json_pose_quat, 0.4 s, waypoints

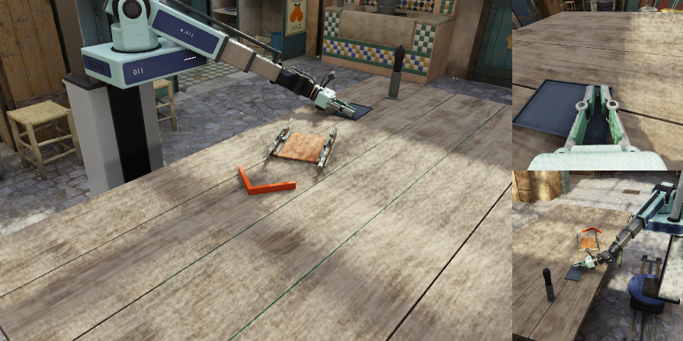R 538 564 21, 90 27 -34, 29 -96 0, 10. Base. Camera 1292 -750 610, -60 63 -50, 73 68 0
{"arm": {"position": [0.538, 0.564, 0.021], "rotation": [0.084, -0.811, -0.119, -0.567], "gripper": 0.010}, "base": [0.000, 0.000, 0.000]}

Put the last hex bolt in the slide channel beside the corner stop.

{"arm": {"position": [0.538, 0.564, 0.019], "rotation": [0.086, -0.810, -0.122, -0.567], "gripper": 0.006}}
